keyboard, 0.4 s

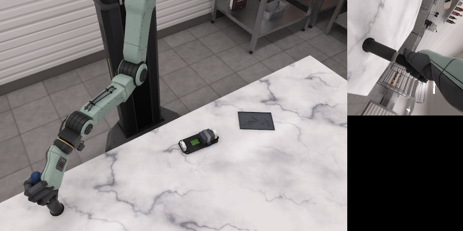R -458 851 409, -88 32 -35, 38 3 -93, 0, tips 67 119 93, 29 69 111, 7 58 98, -16 55 88. Camera 996, 0 76 65, 100 0 0

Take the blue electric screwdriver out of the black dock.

> a1 s4 index 0 -2 -1 middle 0 -1 -1 ring 0 -1 -1
